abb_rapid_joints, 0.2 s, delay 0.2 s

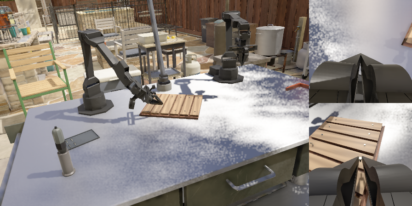R joints 33 5 130 79 32 -109, 339 -162 67, 15 72 -68, 97 -24 -3, 6. L joints 24 -15 114 0 77 -1, 327 351 187, 8 -4 -100, -42 -91 0, 0. Camera 1384 -551 574, -86 29 -41, 35 93 -8
T_ROB_R: MoveAbsJ [33.2,5.4,130.4,79.0,31.8,-108.6], vmax, fine, tool0;
T_ROB_R: g_MoveTo 6.1;
T_ROB_L: MoveAbsJ [23.7,-15.4,113.6,0.3,76.9,-1.0], vmax, fine, tool0;
T_ROB_L: g_MoveTo 0.0;

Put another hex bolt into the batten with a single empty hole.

T_ROB_R: MoveAbsJ [35.2,8.9,129.8,84.7,30.9,-119.7], vmax, fine, tool0;
T_ROB_R: g_MoveTo 1.6;
